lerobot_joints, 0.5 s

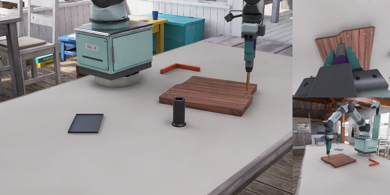R joints -15 50 3 82 -3 48 2, 547 133 172, 0 0 -100, 29 -96 0, 35. Camera 1287 -1265 583, -62 70 -34, 75 66 -1
{"j1.pos": -14.9, "j2.pos": 50.2, "j3.pos": 2.8, "j4.pos": 82.0, "j5.pos": -3.0, "j6.pos": 47.6, "j7.pos": 1.9, "grip.pos": 37}

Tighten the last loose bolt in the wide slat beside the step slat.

{"j1.pos": -12.0, "j2.pos": 50.8, "j3.pos": 2.3, "j4.pos": 80.7, "j5.pos": -2.5, "j6.pos": 48.4, "j7.pos": 0.9, "grip.pos": 27}
